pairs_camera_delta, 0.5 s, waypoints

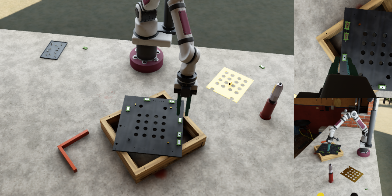R 135 54 1104, -2 81 59, -99 -9 8, 20. Camera 966, 0 -68 -73

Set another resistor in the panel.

position x=+83 y=-21 z=+11 rotation rx=+3.0 ry=-4.7 rz=-4.0
